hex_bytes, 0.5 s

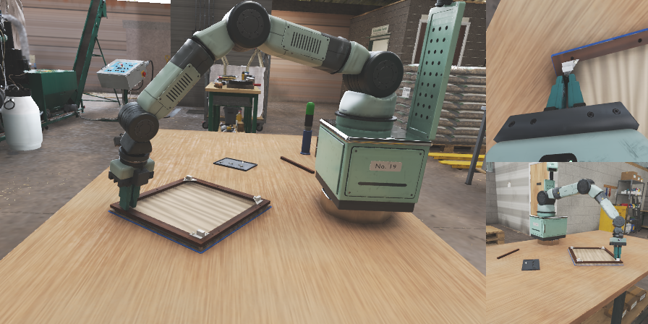R -273 361 781, -20 97 16, 62 0 79, 11. Camera 396, 2 29 96, 100 -5 0

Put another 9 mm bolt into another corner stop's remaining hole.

8107FF75D800800800E1F
